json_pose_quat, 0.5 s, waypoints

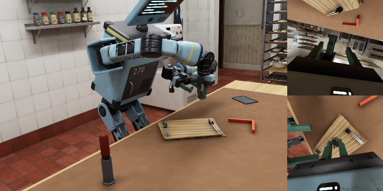R 488 14 920, -9 1 -100, 99 11 -8, 21. L 433 33 948, 93 -13 -34, 13 99 -1, 73. Base. Camera 1176 -1210 1352, -64 71 -29, 75 65 -6
{"right": {"position": [0.488, 0.014, 0.920], "rotation": [0.035, -0.668, -0.742, 0.026], "gripper": 0.021}, "left": {"position": [0.433, 0.033, 0.948], "rotation": [0.575, 0.052, 0.815, -0.043], "gripper": 0.073}, "base": [0.000, 0.000, 0.000]}

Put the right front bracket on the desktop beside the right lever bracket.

{"right": {"position": [0.504, 0.049, 0.835], "rotation": [0.011, -0.423, -0.906, 0.002], "gripper": 0.000}, "left": {"position": [0.443, 0.093, 0.943], "rotation": [0.342, 0.059, 0.937, -0.026], "gripper": 0.104}, "base": [0.000, 0.001, 0.000]}
